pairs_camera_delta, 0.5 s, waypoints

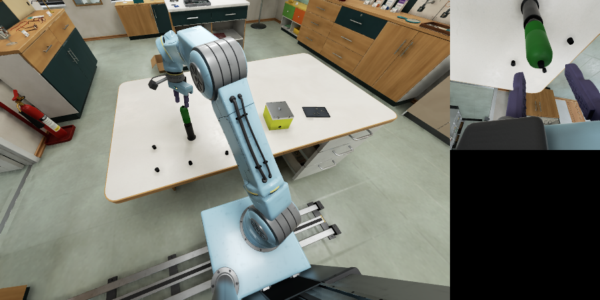R -205 -219 658, -11 68 73, 79 50 -35, 46. Base. Camera 1407, 0 -58 -81

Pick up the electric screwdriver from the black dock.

position x=+0 y=+15 z=+23 rotation rx=+0.0 ry=-0.2 rz=+0.1 grip=+1
